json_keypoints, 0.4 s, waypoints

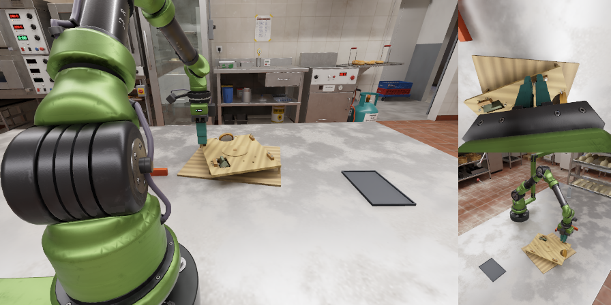R 476 -53 59, 0 0 -100, 100 2 0, 11. Camera -174 -122 314, 90 -2 -43, -3 -100 -1
{"arm": {"points": [475.6, -52.5, 178.6, 460.2, -53.2, 58.6, 491.6, -52.4, 58.6]}}

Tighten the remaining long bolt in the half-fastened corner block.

{"arm": {"points": [471.3, -53.9, 179.3, 459.1, -63.4, 59.3, 484.2, -44.5, 59.3]}}
